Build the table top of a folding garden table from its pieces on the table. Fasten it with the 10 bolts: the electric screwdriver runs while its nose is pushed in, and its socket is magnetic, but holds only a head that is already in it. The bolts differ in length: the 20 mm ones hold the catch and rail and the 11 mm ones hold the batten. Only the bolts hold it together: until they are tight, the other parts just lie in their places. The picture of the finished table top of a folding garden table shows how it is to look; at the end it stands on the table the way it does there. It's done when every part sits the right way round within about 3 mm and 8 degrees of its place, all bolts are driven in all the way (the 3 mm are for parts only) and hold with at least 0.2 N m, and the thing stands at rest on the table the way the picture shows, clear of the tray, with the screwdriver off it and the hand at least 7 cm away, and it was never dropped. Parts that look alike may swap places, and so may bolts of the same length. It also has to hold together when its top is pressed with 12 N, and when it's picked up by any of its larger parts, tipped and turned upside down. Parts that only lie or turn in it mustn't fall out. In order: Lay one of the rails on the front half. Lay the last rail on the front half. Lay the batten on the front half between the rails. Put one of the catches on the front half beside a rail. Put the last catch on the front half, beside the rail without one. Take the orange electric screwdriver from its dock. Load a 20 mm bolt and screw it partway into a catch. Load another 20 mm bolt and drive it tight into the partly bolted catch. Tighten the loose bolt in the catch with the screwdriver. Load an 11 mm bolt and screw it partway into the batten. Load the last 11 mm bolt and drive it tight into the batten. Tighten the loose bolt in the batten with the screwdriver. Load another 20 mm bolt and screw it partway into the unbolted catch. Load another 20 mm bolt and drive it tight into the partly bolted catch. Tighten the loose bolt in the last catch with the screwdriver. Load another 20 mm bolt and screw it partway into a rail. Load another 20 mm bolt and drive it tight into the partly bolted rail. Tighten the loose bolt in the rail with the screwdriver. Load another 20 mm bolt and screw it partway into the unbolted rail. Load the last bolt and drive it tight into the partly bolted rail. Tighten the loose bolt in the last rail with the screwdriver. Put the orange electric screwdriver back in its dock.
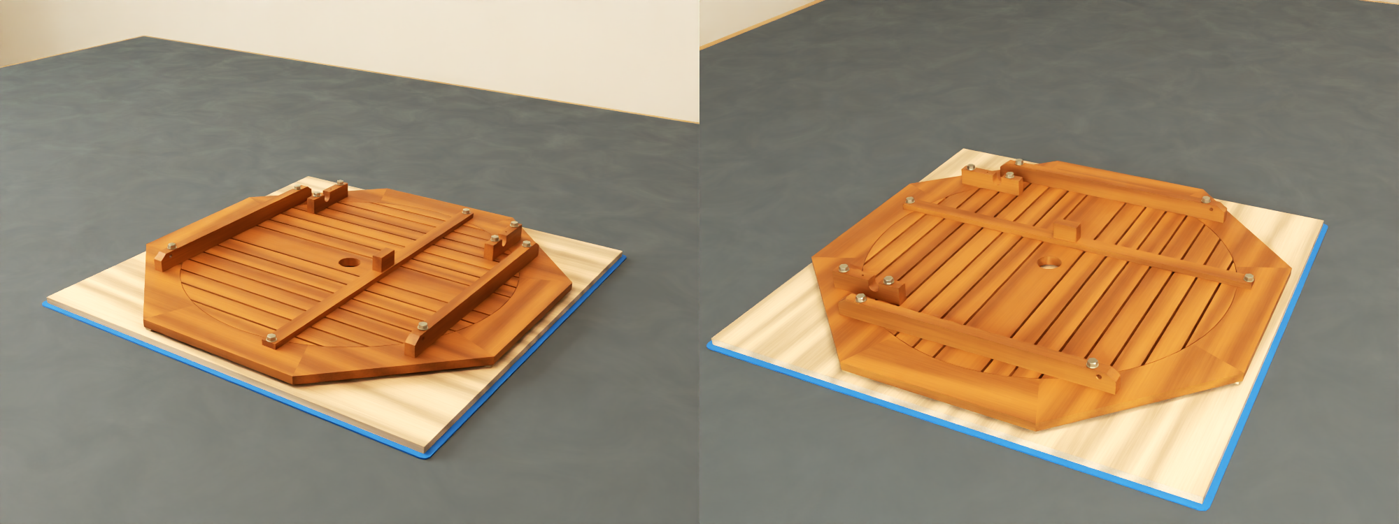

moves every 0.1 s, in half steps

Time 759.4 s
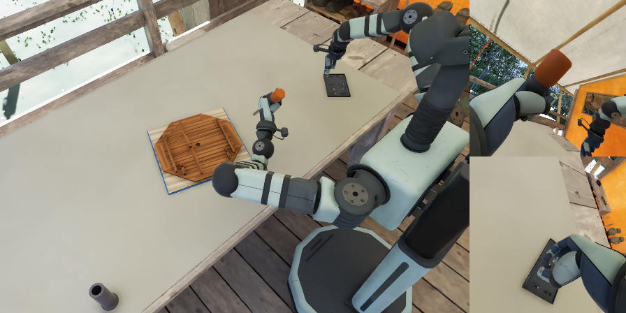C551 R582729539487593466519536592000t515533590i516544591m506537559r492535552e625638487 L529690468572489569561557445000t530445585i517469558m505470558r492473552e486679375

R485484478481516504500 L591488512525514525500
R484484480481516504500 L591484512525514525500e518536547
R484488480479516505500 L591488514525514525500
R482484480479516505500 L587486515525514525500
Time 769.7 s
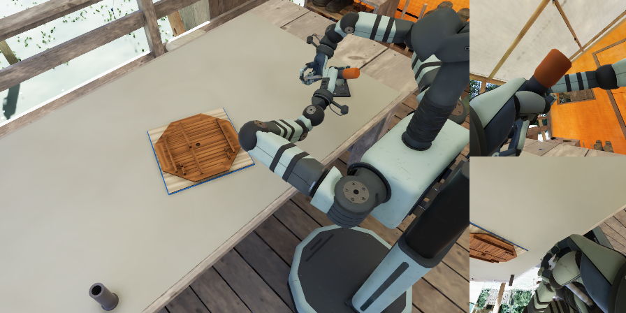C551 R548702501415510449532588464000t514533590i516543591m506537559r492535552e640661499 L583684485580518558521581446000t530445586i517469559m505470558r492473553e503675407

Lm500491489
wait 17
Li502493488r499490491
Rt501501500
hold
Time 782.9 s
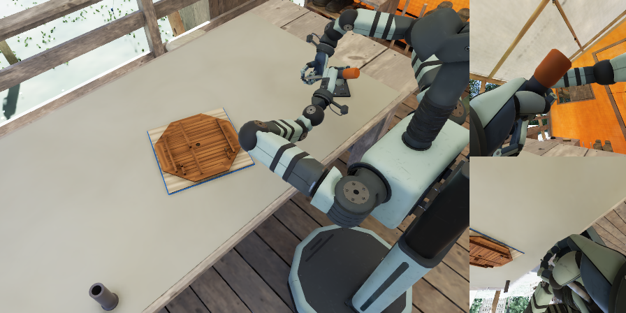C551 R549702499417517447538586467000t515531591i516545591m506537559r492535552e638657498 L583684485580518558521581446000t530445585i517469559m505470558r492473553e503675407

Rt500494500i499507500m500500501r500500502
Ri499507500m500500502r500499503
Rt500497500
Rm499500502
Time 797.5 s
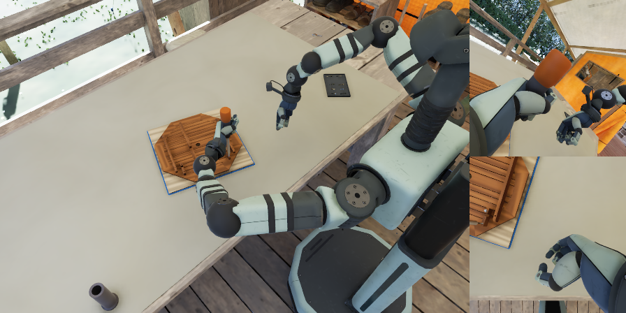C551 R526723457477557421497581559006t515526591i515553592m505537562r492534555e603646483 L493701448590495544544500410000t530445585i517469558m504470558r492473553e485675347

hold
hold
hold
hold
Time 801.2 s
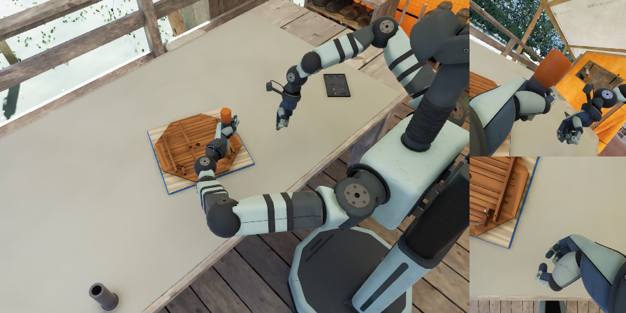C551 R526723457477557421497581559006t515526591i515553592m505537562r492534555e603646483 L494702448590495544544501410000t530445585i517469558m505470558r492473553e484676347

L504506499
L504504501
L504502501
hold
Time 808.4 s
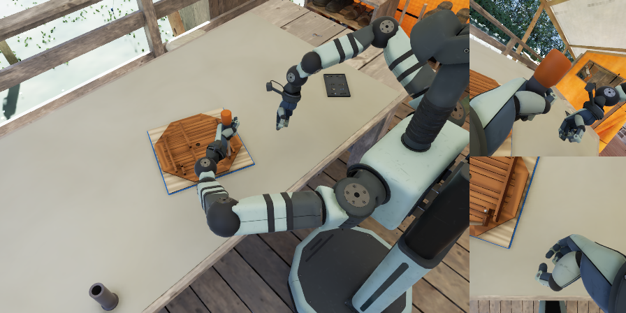C551 R526723457477557421497581559006t515526591i515553592m505537562r492534555e603646483 L494704448590495544544500410000t530445585i517469558m505470558r492473553e484677348

hold
Li501492488
hold
hold
Lr499490491
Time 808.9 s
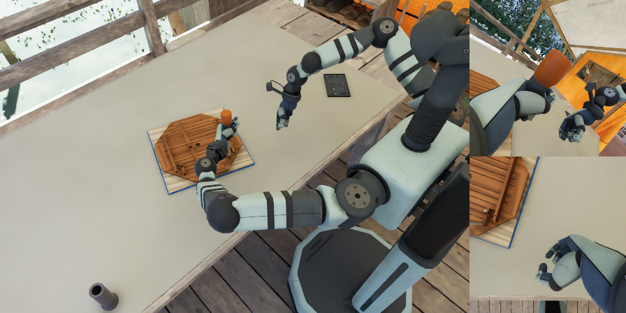C551 R526723457477557421497581559006t515526591i515553592m505537562r492534555e603646483 L494704448590495544544500410000t529445586i516469558m505470558r492473553e484675350

hold
hold
hold
Lr499490492
hold
hold
hold
hold
Lt499497498
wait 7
Li502493488m500491488
hold
hold
hold
hold
Lm500491489
hold
hold
hold
L502502498
L502504498r500489492
L502506500500500500500t499496498
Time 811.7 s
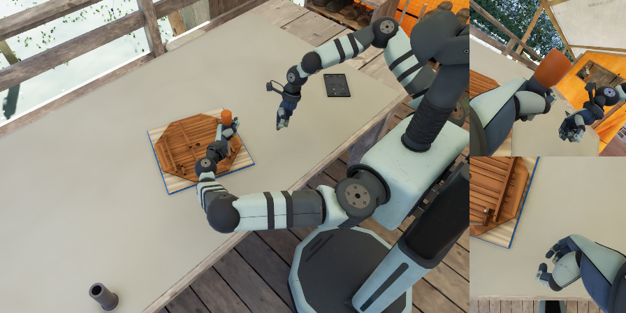C551 R526723457477557421497581559006t515526591i515553592m505537562r492534555e603646483 L494704448590495544544501410000t530445586i517469558m504470558r492473553e484675350

L502506500500500498500
hold
L502506498
hold
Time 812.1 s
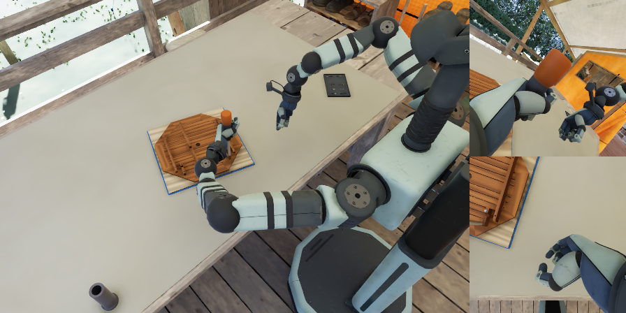C551 R526723457477557421497581559006t515526591i515553592m505537562r492534555e603647483 L494705448590495544544501410000t530445586i517469558m504470558r493473553e484676350

hold
L504506501
hold
Lt499496497r499490492
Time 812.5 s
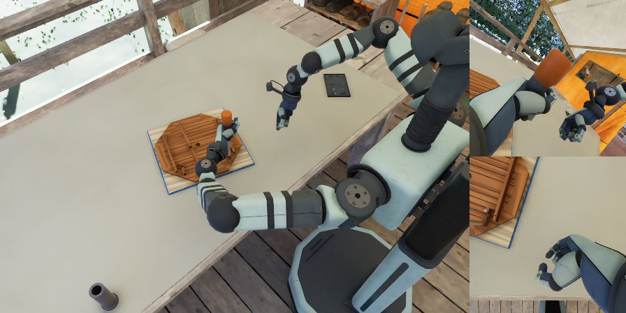C551 R526723457477557421497581559006t515526591i515553592m505537562r492534555e603647483 L494705448590495544544501410000t530445586i517469558m504470558r493473553e484676350

L502506500t499498499
Lt498498499
Lr498489493
L502508498
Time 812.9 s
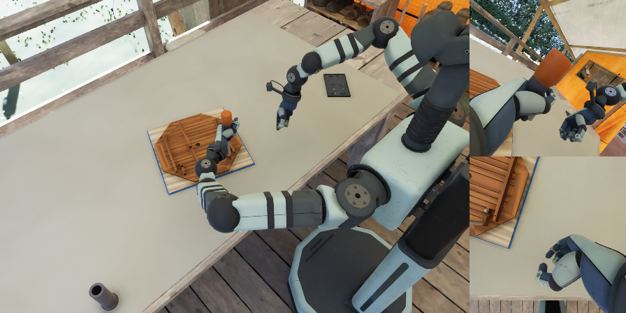C551 R526723457477557421497581559006t515526591i515553592m505537562r492534555e603647483 L494705448590495544544501410000t530446586i517469558m504470558r492473553e484676350

Lt499499499
L502506498
hold
Lr499490492
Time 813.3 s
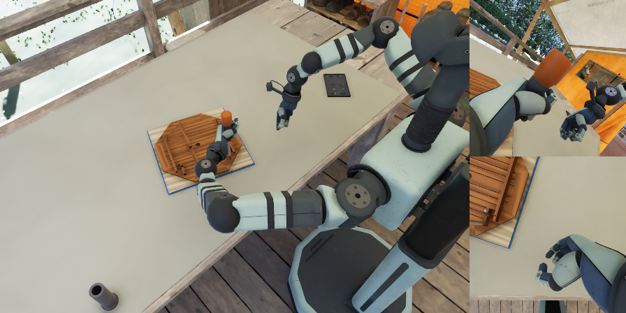C551 R526723457477557421497581559006t515526591i515553592m505537562r492534555e603647483 L494705448590495544544501410000t530446586i517469558m504470558r492472553e484676350

Li501492489
Lm500491490e497502520
Re498500500
Le499506510
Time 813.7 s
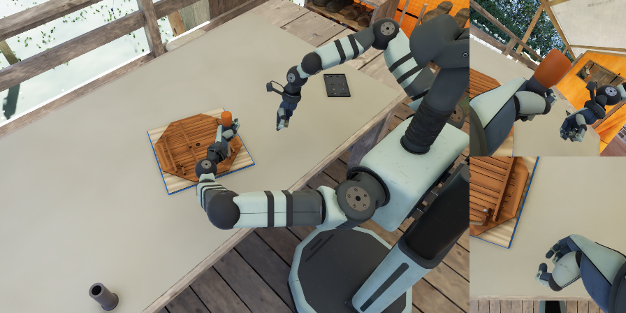C551 R526723457477557421497581559006t515526591i515553592m505537562r492534555e603647483 L494705448590495544544501410000t530446586i517469559m504470558r492473553e484674352

Re496496501 Lr500490492
Lt498498499e498514502
Re496496501
Lt498497499
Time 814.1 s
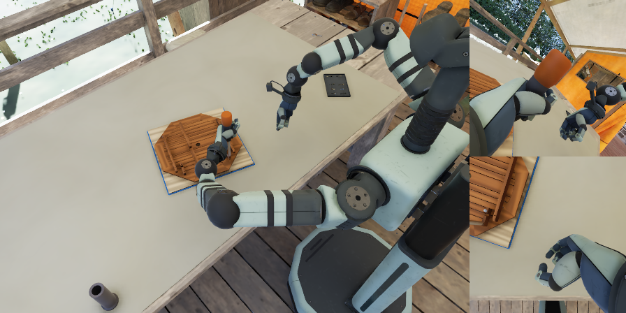C551 R526724457477557421497581559006t515526591i515553592m505537562r492534555e603647483 L494706448590495544544501410000t529446586i517469559m504470558r493473553e484675352

Lm501491489
L502508500
hold
L502506498t499498499i501493488
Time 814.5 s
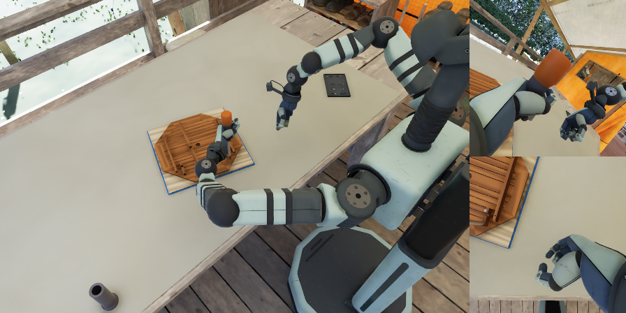C551 R526723457477557421497581559006t515526591i515553592m505537562r492534555e603646483 L494705448590495544544501410000t529446586i517469559m505470558r493473553e484674353

L502506498t500499499m500491489r499490492
L502508498
hold
hold
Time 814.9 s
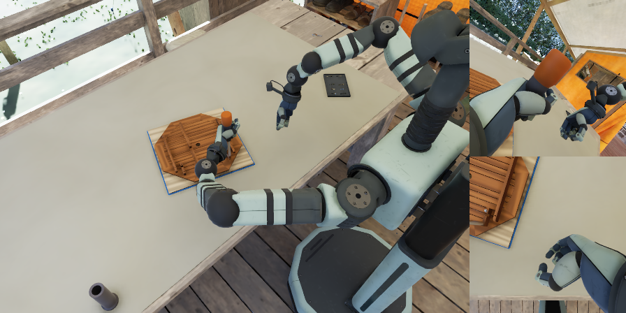C551 R526723457477557421497581559006t515526591i515553592m505537562r492534555e603646483 L494706448590495544544501410000t530446586i517469559m505470558r492473553e484674353

Lt499498499
hold
Lt498497498
hold
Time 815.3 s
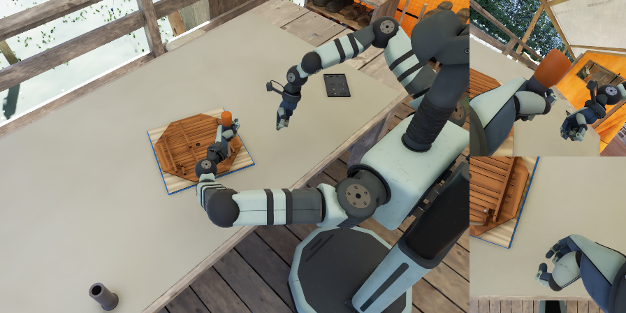C551 R526723457477557421497581559006t515526591i515553592m505537562r492534555e603646483 L494706448590495544544501410000t530446586i517469559m505470558r492473553e484674353

L502508500m499491489
hold
hold
L502506498t499497498
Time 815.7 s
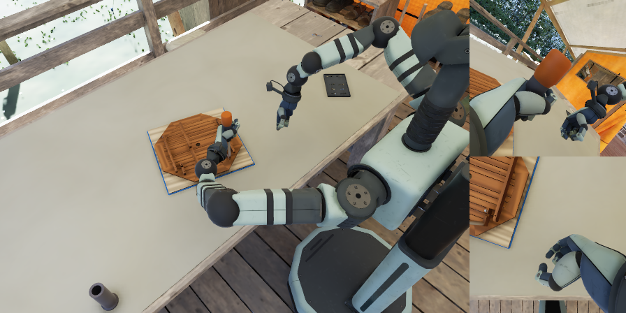C551 R526723457477557421497581559006t515526591i515553592m505537562r492534555e603646483 L494706448590495544544501410000t529446586i516469559m504470558r492473553e484675353

Lr498490492
hold
Lt498496498
L502508498r499490492
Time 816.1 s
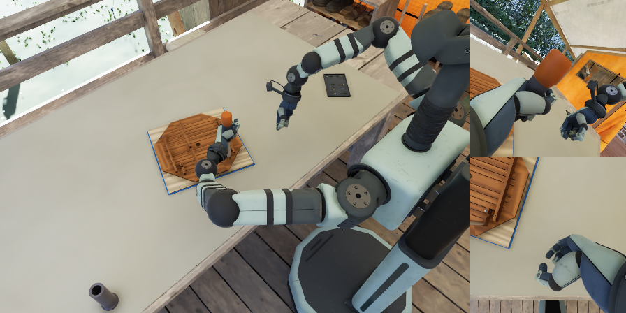C551 R526723457477557421497581559006t515526591i515553592m505537562r492534555e603646483 L494706448590495544544501410000t529446585i516469559m504470558r492473553e484675353

Lm501491489
Li502493488
L502506500
Lr500490492
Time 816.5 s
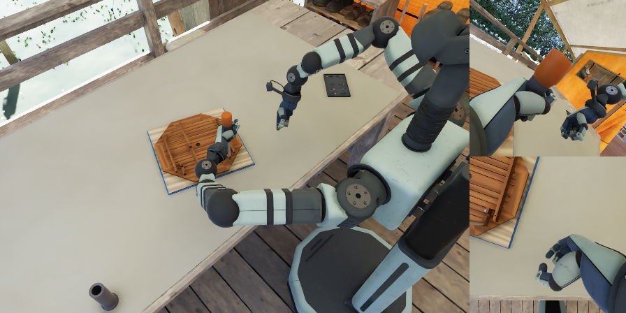C551 R526723457477557421497581559006t515526591i515553592m505537562r492534555e603646483 L494706448590495544544501410000t529445586i517469559m505470558r492473553e484675353

Lt500499499
Lt500499500
L502506498
hold
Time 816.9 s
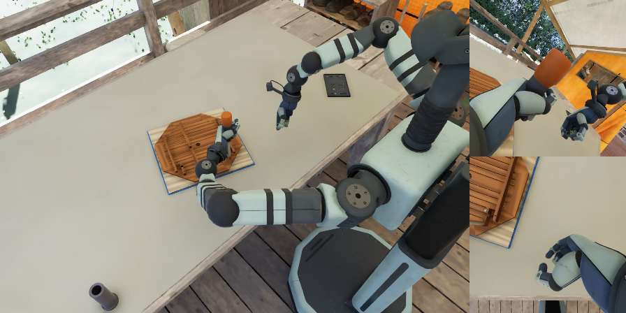C551 R526723457477557421497581559006t515526591i515553592m505537562r492534555e603646483 L494706448590495544544501410000t530446586i517469559m505470558r492473553e484675353

L502508498t499499499
hold
Lm500491488
hold
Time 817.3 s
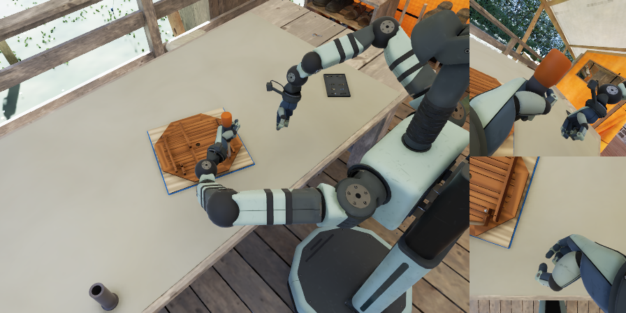C551 R526723457477557421497581559006t515526591i515553592m505537562r492534555e603646483 L494707448590495544544501410000t530447586i517469558m505470558r492473553e484675353

hold
hold
Li501492488
hold
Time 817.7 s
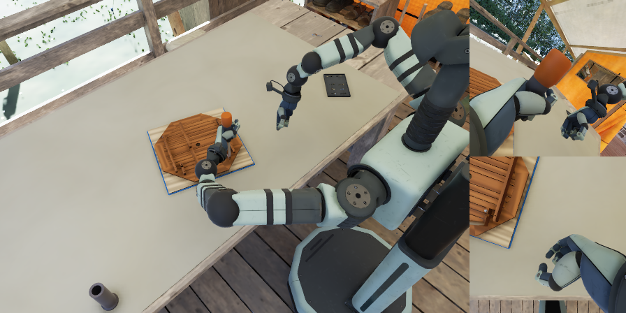C551 R526723457477557421497581559006t515526591i515553592m505537562r492534555e603646483 L494707448590495544544501410000t530447586i517469558m505470558r492473553e484675353

Lm499491489r499490492
hold
L502508498
Lt499498499
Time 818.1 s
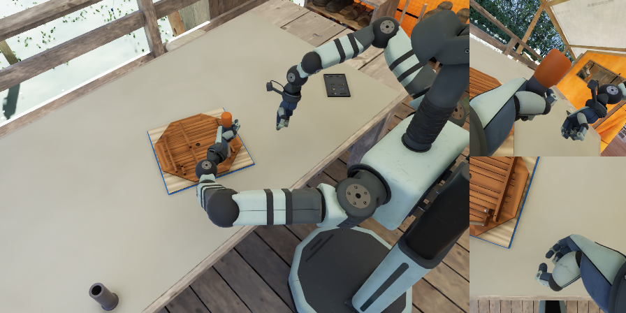C551 R526723457477557421497581559006t515526591i515553592m505537562r492534555e603646483 L494707448590495544544501410000t530447586i517469559m504471557r492472553e484675353

L502506500i501493488
Lm500490490
Lr499490491
hold
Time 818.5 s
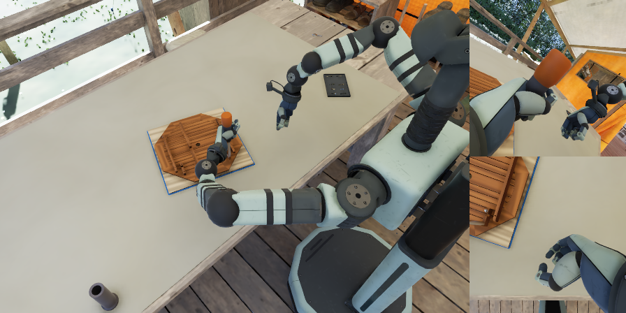C551 R526723457477557421497581559006t515526591i515553592m505537562r492534555e603646483 L494707448590495544544501410000t529447586i517469559m504471557r492473553e484675353

hold
Lm500490491
L502506498
hold
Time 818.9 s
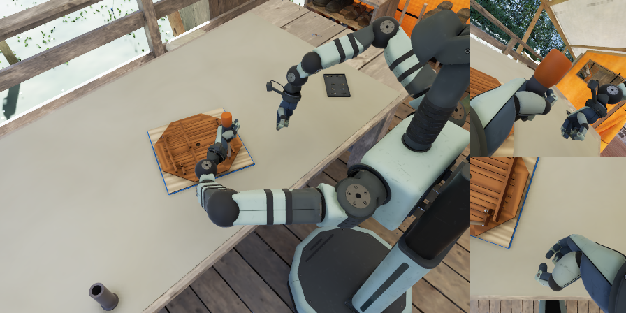C551 R526723457477557421497581559006t515526591i515553592m505537562r492534555e603646483 L494707448590495544544501410000t529447586i517469559m504471557r492473553e484675353

hold
hold
Lm501490491
hold
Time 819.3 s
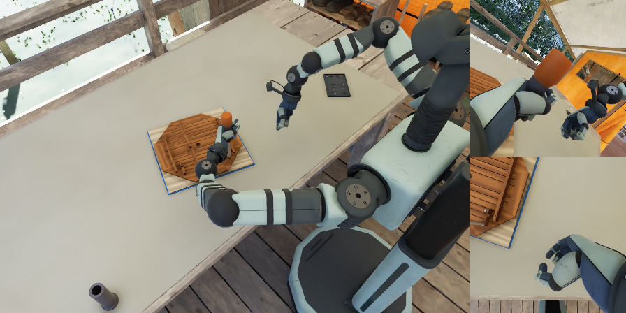C551 R526723457477557421497581559006t515526591i515553592m505537562r492534555e603646483 L494707448590495544544501410000t529447586i517469559m504471557r492473553e484675353

Li501493487
hold
hold
Lt499498499
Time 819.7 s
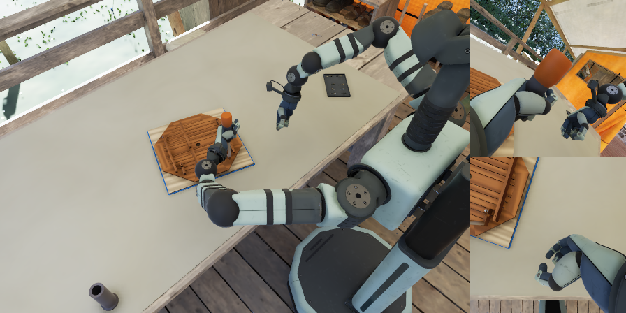C551 R526723457477557421497581559006t515526591i515553592m505537562r492534555e603646483 L494707448590495544544501410000t529447586i517469558m505470558r492473553e484675353

Lm500491490e499500526
Re498502500 Lt499497499
hold
hold
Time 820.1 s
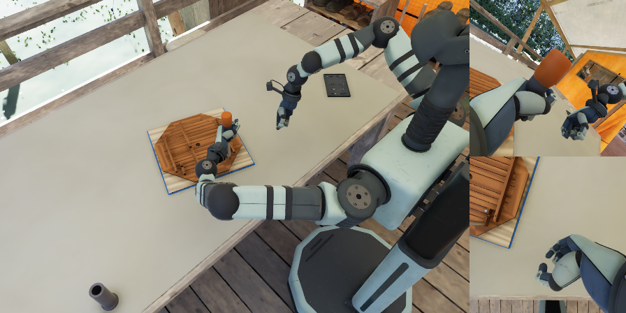C551 R526723457477557421497581559006t515526591i515553592m505537562r492534555e603646483 L494707448590496544544501410000t530446586i517469558m505470558r492473553e484673356

hold
Lt498497498m499491490
Lt498496498
Lt498496497
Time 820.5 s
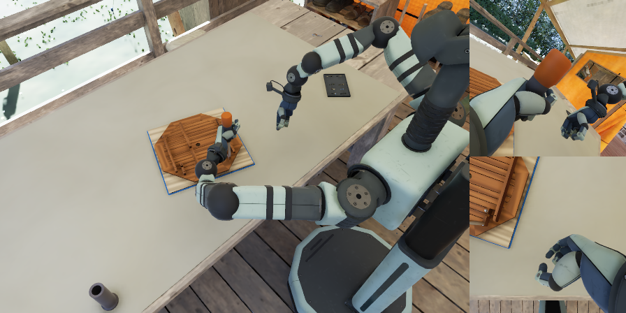C551 R526723457477557421497581559006t515526591i515553592m505537562r492534555e603646483 L494707448590495544544501410000t529446586i517469558m504470558r492473553e484673356

Lm500491489
hold
hold
Lt499496498
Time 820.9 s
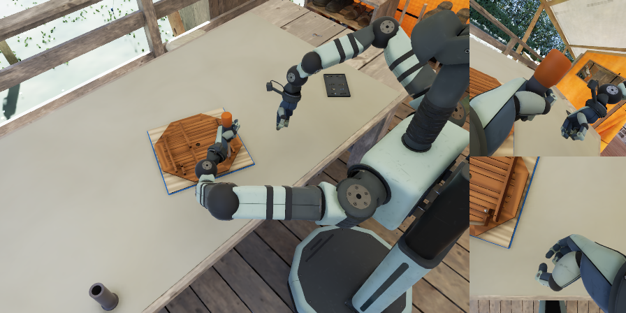C551 R526723457477557421497581559006t515526591i515553592m505537562r492534555e603646483 L494707448590495544544501410000t529446586i517469558m504470558r492473553e484673356

hold
Li501493488
L502502498
L502496498498502500500t499496497
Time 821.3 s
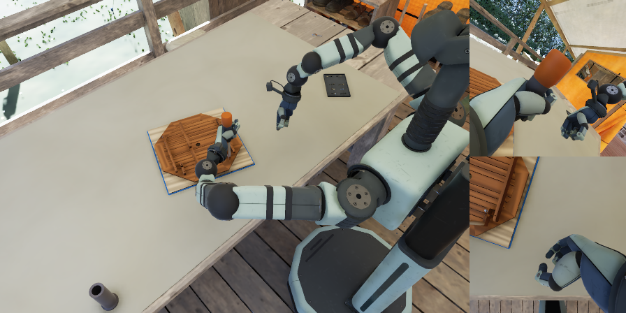C551 R526723457477557421497581559006t515526591i515553592m505537562r492534555e603646483 L494706448590495544544501410000t529446586i516469558m504470558r492473553e484673356

L502488498
L502480500500500500500
L496466514t498495497m501491489
L492456529
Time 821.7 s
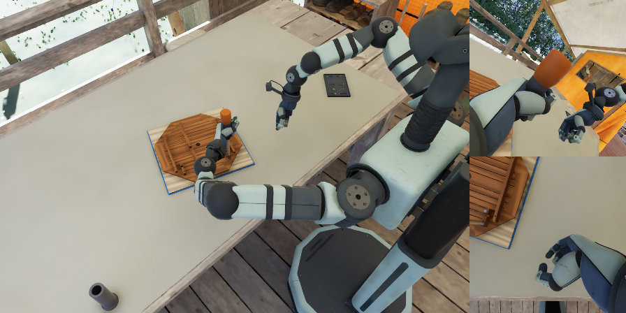C551 R526723457477557421497581559006t515526591i515553592m505537562r492534555e603646483 L493703449590495543544500410000t529445585i516469558m504470558r492473553e484670356

L491474539
L491496541498500502500
L495512526
L499514508
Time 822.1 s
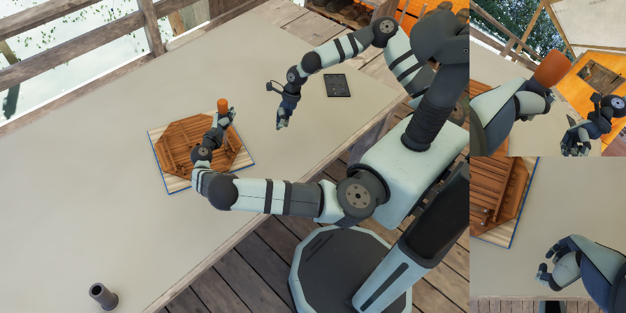C551 R526723457477557421497581559006t515526591i515553592m505537562r492534555e603646483 L491701457590496543543500410000t529445585i516469558m505470558r492473553e484672362

L502508498i502493488
hold
Lt499496497
Lt500498499m500491489
Lt500499500
